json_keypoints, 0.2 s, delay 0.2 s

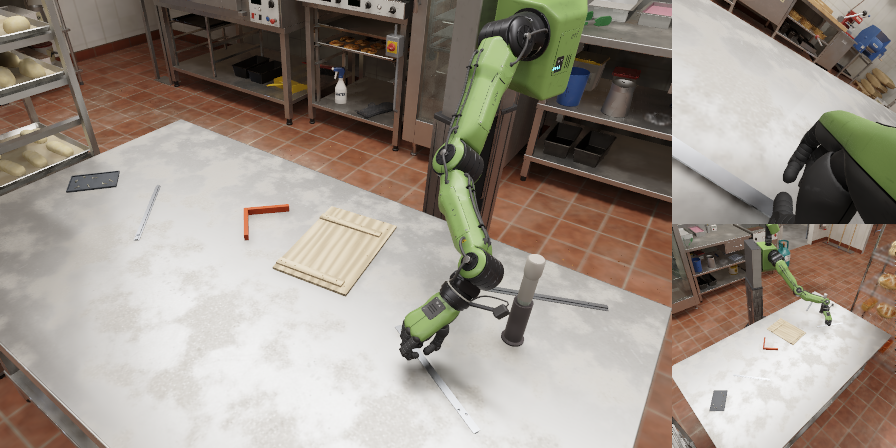R 397 -693 20, -5 -8 -100, -19 -98 9, 4, tips 17 33 107, 18 60 108, 7 44 74, -10 40 66. Base. Camera 844 -1218 845, -66 47 -59, 58 82 0
{"arm": {"points": [403.0, -684.1, 139.6, 399.1, -681.7, 19.1, 394.5, -705.1, 21.1], "thumb": [17.2, 33.2, 106.7], "index": [18.0, 60.4, 107.7], "middle": [6.7, 43.8, 73.8], "ring": [-10.3, 39.9, 65.9]}, "base": [0.0, 0.0, 0.000]}

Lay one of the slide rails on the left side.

{"arm": {"points": [402.1, -672.3, 123.3, 399.8, -669.5, 2.8, 395.4, -693.0, 4.7], "thumb": [17.0, 32.9, 106.4], "index": [17.6, 60.6, 107.7], "middle": [6.7, 43.7, 73.9], "ring": [-10.3, 39.9, 66.0]}}
